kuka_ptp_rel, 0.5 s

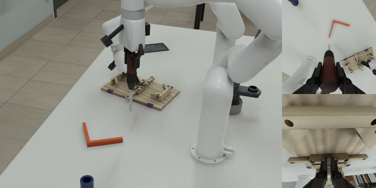R joints 20 31 12 105 13 66 41, 434 -33 56, -45 8 -89, -28 -96 5, 6. L joints -2 -36 0 131 1 85 42, 353 334 335, -1 -1 -100, 69 -72 0, 34. Camera 65 1464 896, 19 -84 -51, -97 -24 4

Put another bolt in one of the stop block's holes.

R: PTP_REL {A1 0.93, A2 0.87, A3 -0.52, A4 -1.70, A5 -1.30, A6 1.85, A7 1.95}
R: GRIP(0.3)
L: GRIP(0.0)
